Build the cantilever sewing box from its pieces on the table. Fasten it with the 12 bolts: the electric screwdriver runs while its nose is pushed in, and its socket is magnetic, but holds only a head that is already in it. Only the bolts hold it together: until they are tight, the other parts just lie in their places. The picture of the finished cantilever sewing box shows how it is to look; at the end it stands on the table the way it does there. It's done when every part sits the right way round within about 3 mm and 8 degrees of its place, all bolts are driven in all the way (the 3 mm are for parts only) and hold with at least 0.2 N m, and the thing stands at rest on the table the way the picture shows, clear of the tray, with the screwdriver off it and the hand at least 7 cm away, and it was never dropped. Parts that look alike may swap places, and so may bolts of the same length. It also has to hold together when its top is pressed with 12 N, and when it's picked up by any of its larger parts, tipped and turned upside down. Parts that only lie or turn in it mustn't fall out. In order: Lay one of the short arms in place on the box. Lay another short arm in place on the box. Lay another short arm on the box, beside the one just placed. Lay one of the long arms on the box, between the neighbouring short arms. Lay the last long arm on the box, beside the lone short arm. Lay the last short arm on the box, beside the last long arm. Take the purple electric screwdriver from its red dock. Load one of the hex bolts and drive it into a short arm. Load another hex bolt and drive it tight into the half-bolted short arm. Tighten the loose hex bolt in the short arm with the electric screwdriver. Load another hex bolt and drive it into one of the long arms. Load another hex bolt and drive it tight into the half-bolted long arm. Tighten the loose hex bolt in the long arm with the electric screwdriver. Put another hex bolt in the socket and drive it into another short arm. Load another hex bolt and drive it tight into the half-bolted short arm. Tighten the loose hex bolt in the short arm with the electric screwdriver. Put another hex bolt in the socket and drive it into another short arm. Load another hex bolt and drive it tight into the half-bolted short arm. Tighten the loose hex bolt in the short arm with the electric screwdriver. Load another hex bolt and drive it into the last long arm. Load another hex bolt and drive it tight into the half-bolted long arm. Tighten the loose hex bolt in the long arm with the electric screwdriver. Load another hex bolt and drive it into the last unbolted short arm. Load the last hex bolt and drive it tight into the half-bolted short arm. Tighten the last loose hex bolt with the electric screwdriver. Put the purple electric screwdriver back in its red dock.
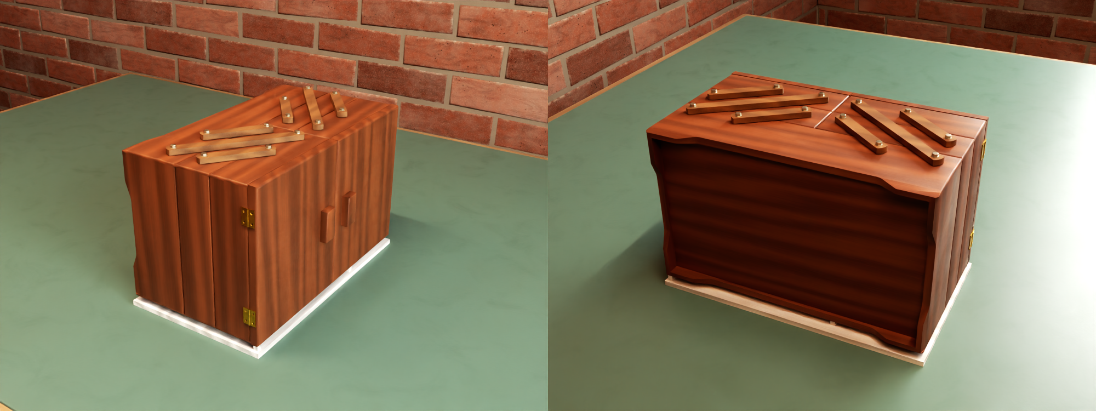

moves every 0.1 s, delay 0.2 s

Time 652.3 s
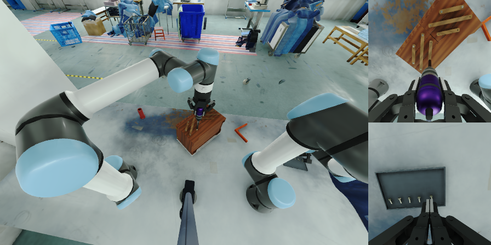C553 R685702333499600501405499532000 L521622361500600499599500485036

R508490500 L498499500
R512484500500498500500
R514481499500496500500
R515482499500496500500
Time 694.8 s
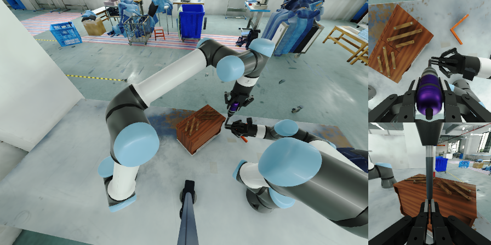C553 R567655362406516531532501595003 L564615363499600500598501479036

hold
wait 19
R500500500500500500506
hold
hold
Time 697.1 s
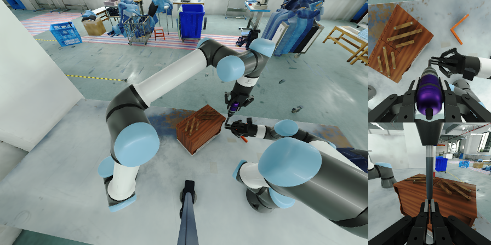C553 R567655362406516531532501595003 L564616363499600500598501479036

hold
hold
hold
hold
hold
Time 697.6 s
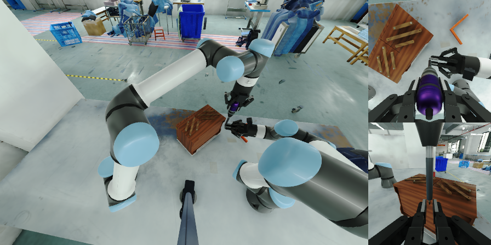C553 R567655362406516531532501595012 L564616363500600500598500479036

L499498500
R507498497 L495495502
R516497494501500500503 L489493504
R523499493503499497503 L480495507499499500500
R526501492506497495497 L472499511
R529505492509495492500 L464500514500498500500
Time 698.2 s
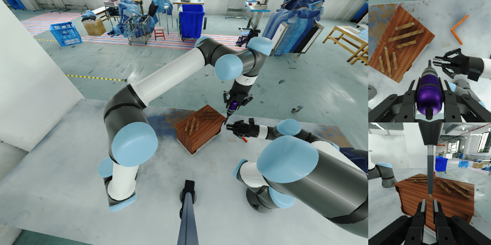C553 R569655361406516532532500595012 L563615364500600500598500479036

R531510493511494490500 L461501515
R531512494512494490500 L461501515501498500500
R530512495512494489500 L462502515500498501500
R531511495511493488500 L464501514500498501500
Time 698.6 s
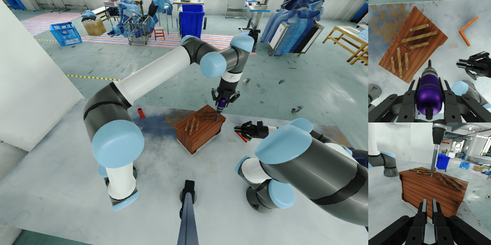C553 R582657357407522529526485595009 L547615369500600499598500481036

R532510494511493488500 L467502512
R532510494511493488500 L472503509501498500500
R532512495511493488500 L478503507
R532513495511493488500 L485503505500499501500
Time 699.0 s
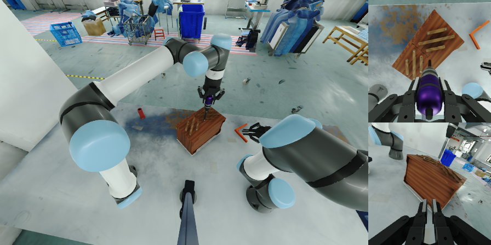C553 R596661355409532526514465593009 L532616375500600499599500483036

R531512493510493488500 L492504502
R532513492509493488500
R532514492509492487500 L499500500
R531514492509492487500
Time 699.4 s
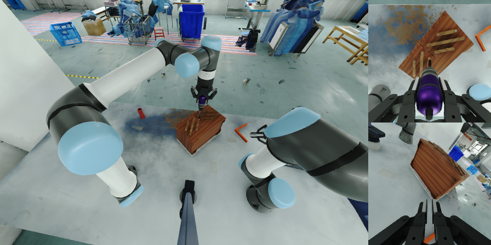C553 R609666352413543523498449586009 L525618378499600499599500485036

R530513493509492487500
R532513494509492486500
R532513495508492486500
R533514496507492486500
